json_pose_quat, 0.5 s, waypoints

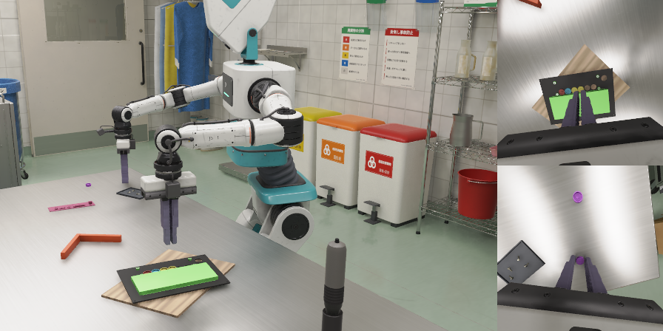R 512 -244 775, 0 0 -100, 0 -100 0, 24. L 388 568 856, 0 0 -100, -97 -23 0, 5. Base. Camera 458 1838 1400, -20 -94 -27, -98 20 1
{"right": {"position": [0.512, -0.244, 0.775], "rotation": [0.001, -1.000, 0.001, -0.002], "gripper": 0.024}, "left": {"position": [0.388, 0.568, 0.856], "rotation": [0.001, 0.783, -0.622, 0.002], "gripper": 0.005}, "base": [0.000, 0.000, 0.000]}

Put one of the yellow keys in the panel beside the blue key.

{"right": {"position": [0.512, -0.245, 0.786], "rotation": [0.002, -1.000, 0.001, -0.002], "gripper": 0.014}, "left": {"position": [0.395, 0.560, 0.856], "rotation": [0.001, 0.785, -0.620, 0.001], "gripper": 0.034}}
